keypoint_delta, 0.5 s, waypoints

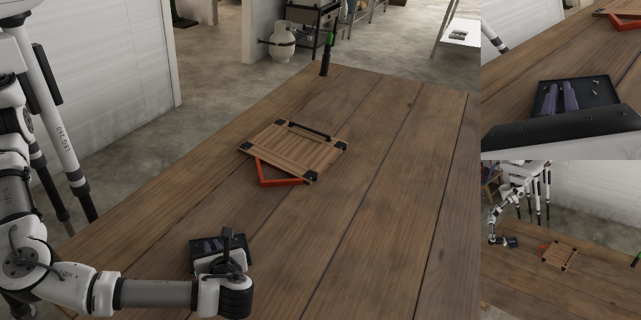R -69 655 516, -27 44 85, 95 0 31, 12. Base. Camera 672, 0 60 80, 100 0 0

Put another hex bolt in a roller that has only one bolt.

R500500500
